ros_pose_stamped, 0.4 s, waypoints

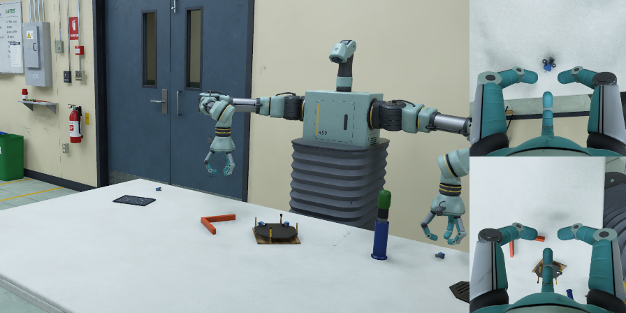R 436 -301 150, -1 0 -100, -65 76 0, 36, tips 0 -26 132, 22 12 133, -22 13 133. L 360 492 50, 0 0 -100, 42 -91 0, 36, tips 0 26 132, 23 -13 132, -23 -13 133. Base. Camera 1809 721 538, -80 -57 -18, -58 81 3
right_pose: {position: {x: 0.4362, y: -0.3006, z: 0.1503}, orientation: {x: 0.344, y: -0.939, z: -0.002, w: 0.002}}
right_gripper: {position: 0.0355}
right_thumb: {thumb_x: 0.0000, thumb_y: -0.0262, thumb_z: 0.1323}
right_index: {index_x: 0.0220, index_y: 0.0125, index_z: 0.1328}
right_middle: {middle_x: -0.0223, middle_y: 0.0129, middle_z: 0.1328}
left_pose: {position: {x: 0.3596, y: 0.4916, z: 0.0501}, orientation: {x: 0.977, y: 0.212, z: -0.001, w: 0.001}}
left_gripper: {position: 0.0359}
left_thumb: {thumb_x: 0.0000, thumb_y: 0.0258, thumb_z: 0.1324}
left_index: {index_x: 0.0227, index_y: -0.0125, index_z: 0.1325}
left_middle: {middle_x: -0.0225, middle_y: -0.0132, middle_z: 0.1328}
base: {forward: 0.0000, left: 0.0000, turn_left: 0.000}

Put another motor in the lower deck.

right_pose: {position: {x: 0.4362, y: -0.3009, z: 0.1503}, orientation: {x: 0.344, y: -0.939, z: -0.001, w: 0.002}}
right_gripper: {position: 0.0354}
right_thumb: {thumb_x: 0.0000, thumb_y: -0.0266, thumb_z: 0.1323}
right_index: {index_x: 0.0222, index_y: 0.0127, index_z: 0.1329}
right_middle: {middle_x: -0.0225, middle_y: 0.0129, middle_z: 0.1328}
left_pose: {position: {x: 0.3595, y: 0.4916, z: 0.0016}, orientation: {x: 0.977, y: 0.212, z: 0.001, w: 0.000}}
left_gripper: {position: 0.0356}
left_thumb: {thumb_x: 0.0000, thumb_y: 0.0259, thumb_z: 0.1321}
left_index: {index_x: 0.0227, index_y: -0.0126, index_z: 0.1324}
left_middle: {middle_x: -0.0234, middle_y: -0.0126, middle_z: 0.1321}
